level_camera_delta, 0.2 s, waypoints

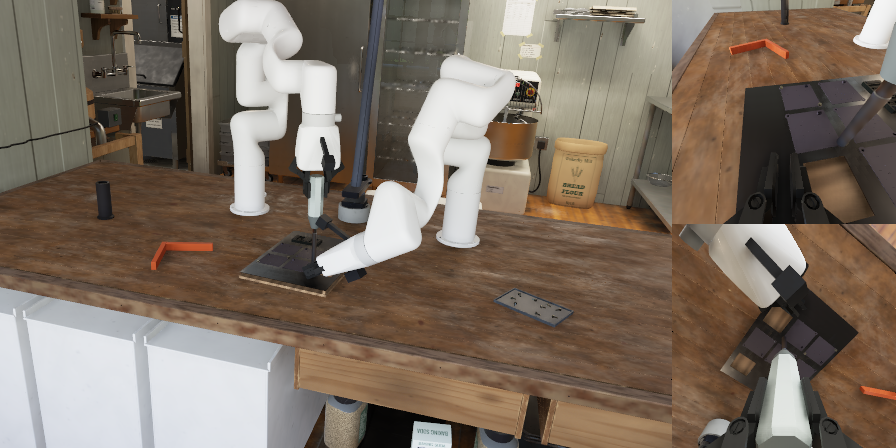R -27 387 1295, 1 100 0, -96 1 -29, 34. L -20 562 1208, -72 55 43, 51 0 86, 12. Camera 604, 2 35 94, 100 -5 0

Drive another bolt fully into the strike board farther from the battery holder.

R500495500500500500466 L500504501500500500499
